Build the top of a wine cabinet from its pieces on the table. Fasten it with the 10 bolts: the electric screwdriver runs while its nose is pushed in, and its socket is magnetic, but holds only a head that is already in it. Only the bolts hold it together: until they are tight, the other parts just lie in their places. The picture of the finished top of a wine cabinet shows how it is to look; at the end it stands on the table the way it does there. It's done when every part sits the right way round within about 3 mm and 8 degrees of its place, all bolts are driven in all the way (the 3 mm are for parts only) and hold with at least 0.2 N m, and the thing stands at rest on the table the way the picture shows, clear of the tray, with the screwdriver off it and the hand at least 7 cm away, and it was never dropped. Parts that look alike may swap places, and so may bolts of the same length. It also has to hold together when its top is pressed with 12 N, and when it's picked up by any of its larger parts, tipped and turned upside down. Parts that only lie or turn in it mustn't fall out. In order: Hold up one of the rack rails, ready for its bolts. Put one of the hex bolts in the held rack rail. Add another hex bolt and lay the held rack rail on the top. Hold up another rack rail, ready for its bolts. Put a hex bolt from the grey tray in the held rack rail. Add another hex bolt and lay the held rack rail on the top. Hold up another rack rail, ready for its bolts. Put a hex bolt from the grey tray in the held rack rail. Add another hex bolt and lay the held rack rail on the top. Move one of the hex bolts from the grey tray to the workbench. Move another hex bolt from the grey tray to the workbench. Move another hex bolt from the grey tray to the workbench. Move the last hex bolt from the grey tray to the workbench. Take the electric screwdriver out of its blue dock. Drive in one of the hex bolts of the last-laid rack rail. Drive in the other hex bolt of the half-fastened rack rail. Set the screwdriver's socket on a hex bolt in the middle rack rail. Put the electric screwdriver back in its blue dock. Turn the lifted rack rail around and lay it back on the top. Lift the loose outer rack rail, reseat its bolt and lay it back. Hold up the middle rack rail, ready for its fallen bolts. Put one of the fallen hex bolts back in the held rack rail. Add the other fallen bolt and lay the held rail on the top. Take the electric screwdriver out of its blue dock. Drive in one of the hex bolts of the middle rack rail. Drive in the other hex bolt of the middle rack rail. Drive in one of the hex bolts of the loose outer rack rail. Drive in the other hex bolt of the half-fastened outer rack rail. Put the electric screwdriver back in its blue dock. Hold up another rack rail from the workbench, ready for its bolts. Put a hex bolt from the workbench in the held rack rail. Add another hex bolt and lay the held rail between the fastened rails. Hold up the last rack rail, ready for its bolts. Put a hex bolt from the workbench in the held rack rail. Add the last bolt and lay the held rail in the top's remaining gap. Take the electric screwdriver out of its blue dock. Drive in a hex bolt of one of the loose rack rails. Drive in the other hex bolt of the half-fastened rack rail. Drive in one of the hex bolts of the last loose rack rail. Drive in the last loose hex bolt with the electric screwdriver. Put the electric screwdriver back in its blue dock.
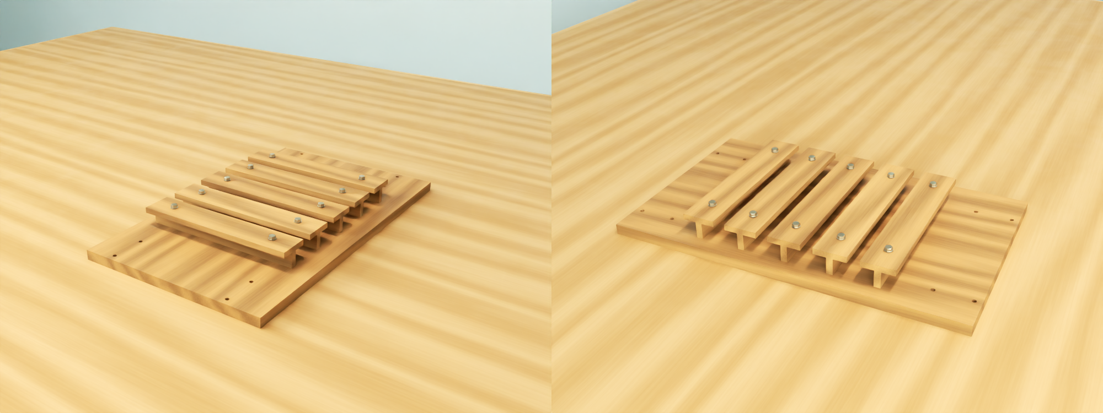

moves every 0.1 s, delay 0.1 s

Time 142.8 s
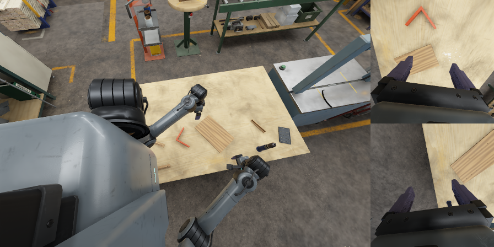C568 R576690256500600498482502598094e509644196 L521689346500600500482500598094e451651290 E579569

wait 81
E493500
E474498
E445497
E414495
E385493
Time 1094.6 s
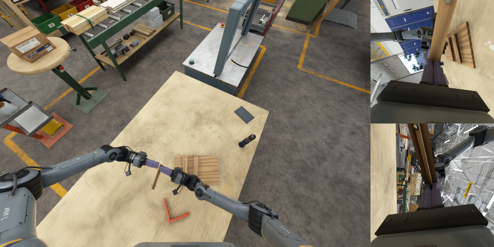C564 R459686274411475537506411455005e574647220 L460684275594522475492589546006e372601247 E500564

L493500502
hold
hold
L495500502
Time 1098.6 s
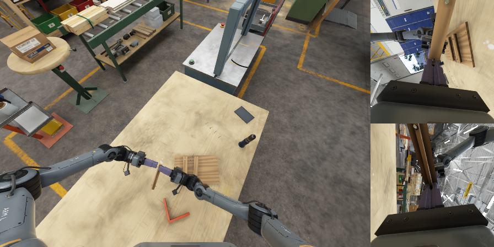C564 R459686274410475537507411455005e573647220 L458683276594522475492589546006e372601247 E500564

L494500502
hold
L493500502
hold
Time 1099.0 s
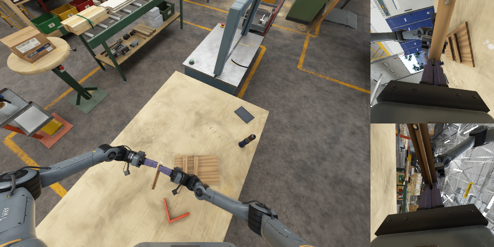C564 R459686274410475537506411455005e573647220 L458683276594522475492589546006e372601247 E500564

hold
hold
hold
hold
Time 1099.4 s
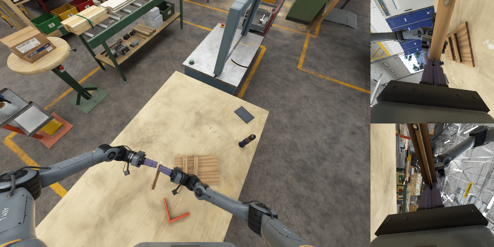C564 R459686274410475537506411455005e573647220 L458683276594522475492589546006e372601247 E500564

hold
hold
hold
L493500502
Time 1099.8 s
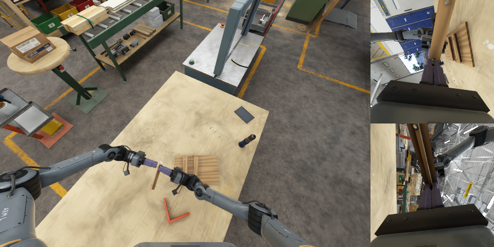C564 R459686274410475537506411455005e573647220 L458683276594522475492589546006e372601247 E500564

hold
hold
L493500502
hold
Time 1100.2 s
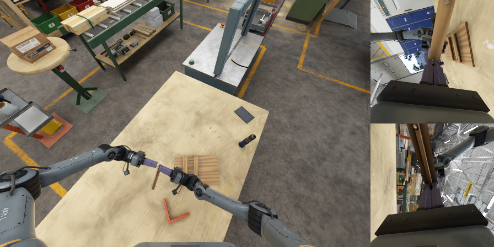C564 R458686274410475537506411455005e573647220 L458683276594522475492589546006e372601247 E500564

hold
hold
hold
hold
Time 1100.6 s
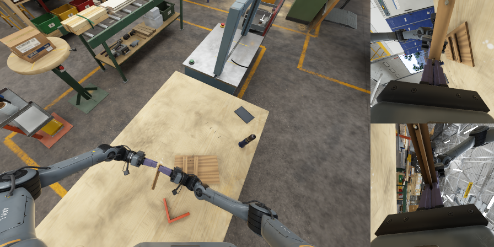C564 R458686274410475537506411455005e573647220 L457683276594522475492589546006e372600247 E500564

hold
hold
L493500501
hold
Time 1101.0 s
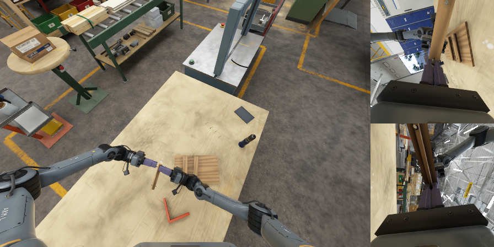C564 R459686274410475537506411455005e573647220 L457683276594522475492589546006e372600247 E500564

L493500502
L493500502
hold
L495500500
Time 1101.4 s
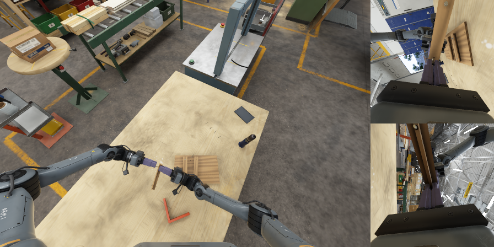C564 R460687274411475537506411455005e574647220 L455683277594522475491588546006e371600247 E500564

L499500500
hold
hold
hold
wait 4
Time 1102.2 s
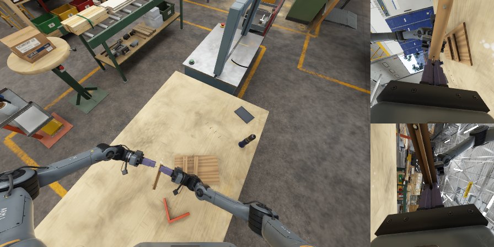C564 R460687274411475537506411455005e574647220 L455683277594522475491588546006e371600247 E500564

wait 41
L501500500
L502501499
L503502499
L502502499
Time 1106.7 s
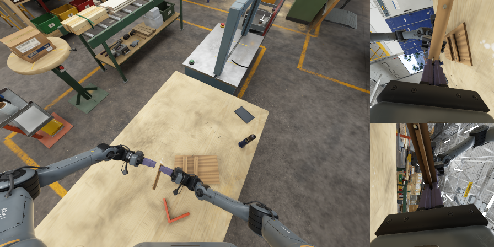C564 R460687274411475537506411455005e574647220 L456683276594522475491588546006e371600247 E500564

L501502500
hold
L501501500
hold
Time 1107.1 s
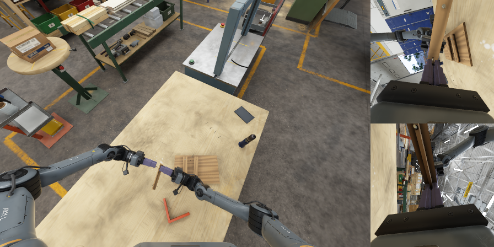C564 R460687274411475537506411455005e574647220 L456684276594522475491588546006e372601247 E500564

hold
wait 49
L501500499
hold
L502500500
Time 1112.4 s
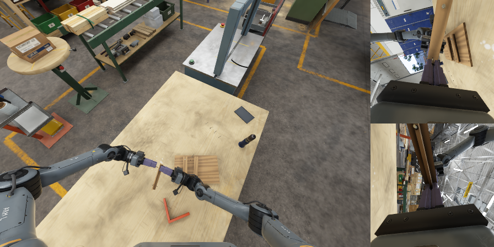C564 R460687274411475537506411455005e574647220 L457684276594522475491588546006e372601247 E500564

L502500500
L503500499
hold
L501500500
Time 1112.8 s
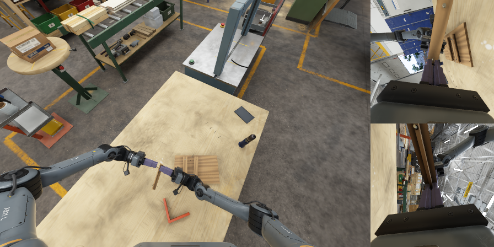C564 R460687274411475537506411455005e574647220 L458684276594522475491588546006e372601247 E500564

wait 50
L501500500
hold
L501501500
L502501500
L502500500
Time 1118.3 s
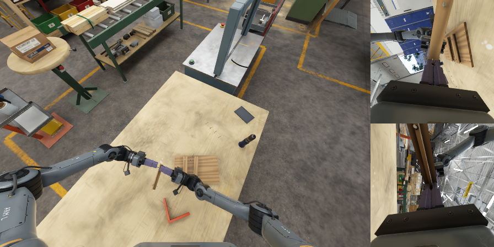C564 R460687274411475537506411455005e574647220 L458684276594522475491588546006e372601247 E500564

L502500500
hold
L501500500
L501500500
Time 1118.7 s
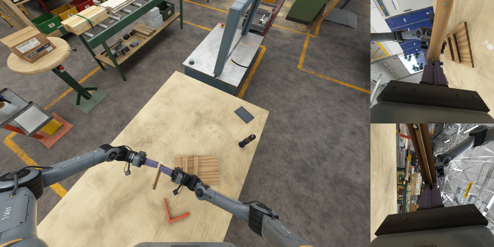C564 R460687274411475537506411455005e574647220 L459684276594522475491588546006e372601247 E500564

hold
hold
hold
hold
hold
L500500500
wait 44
L501500500
L502501500
L503501500
hold
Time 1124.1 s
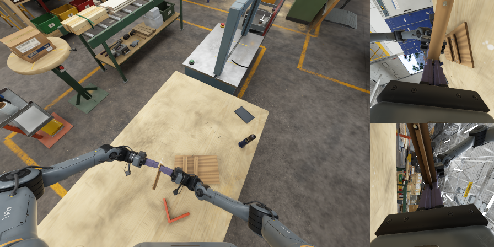C564 R460687274411475537506411455005e574647220 L460685276594522475491588546006e373602248 E500564

L502500500
L502500499
hold
L500500500
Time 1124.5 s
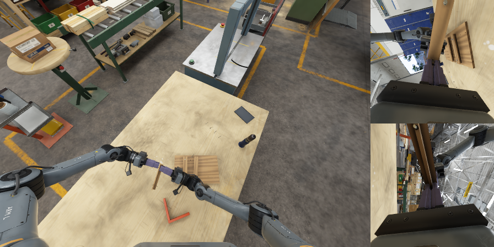C564 R460687274411475537506411455005e574647220 L460685276594522475491588546006e373602248 E500564

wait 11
L500500500500500500515
L500500500500500500507
hold
hold
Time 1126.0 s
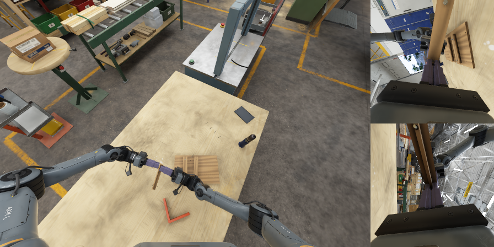C564 R460687274411475537506411455005e574647220 L460685276594522475491588546013e373602248 E500564

hold
hold
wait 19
L498500501
L496499501
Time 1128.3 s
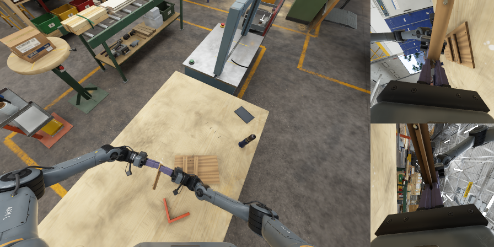C564 R460687274411475537506411455005e574647220 L460685276594522475491588546013e373602248 E500564

L495499501
L495499501
L496499501
L496499501
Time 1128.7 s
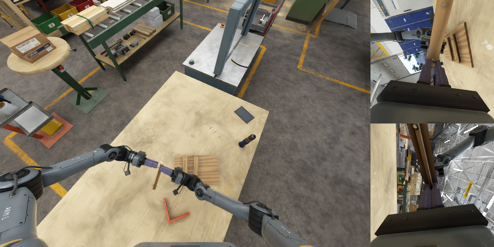C564 R460687274411475537506411455005e574647220 L458684276594522475491588546013e372601247 E500564

L497499501
hold
hold
hold
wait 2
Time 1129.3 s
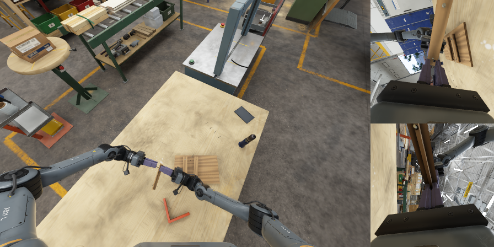C564 R460687274411475537506411455005e574647220 L457684276594522475491588546013e372601247 E500564

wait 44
L500500500500500500497
hold
hold
L500500500500500500497
L500500500500500500497
hold
